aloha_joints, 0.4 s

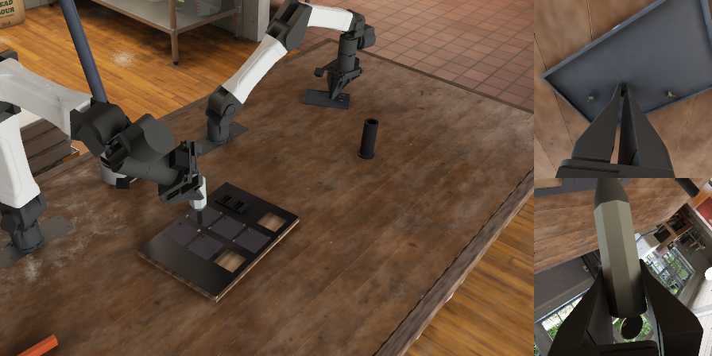R joints 16 -1 100 35 49 0, 394 -86 213, 33 78 -53, -65 59 47, 34. L joints -76 51 56 73 90 2, 162 721 15, 0 0 -100, -98 21 0, 6. Camera 1034 -653 883, -51 62 -60, 75 66 4
[-1.335, 0.887, 0.973, 1.280, 1.570, 0.026, 0.08, 0.281, -0.011, 1.753, 0.613, 0.848, 0.007, 0.45]

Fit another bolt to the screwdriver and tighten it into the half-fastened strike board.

[-1.330, 0.887, 0.973, 1.280, 1.559, 0.027, 0.25, 0.281, -0.004, 1.758, 0.636, 0.871, 0.000, 0.32]
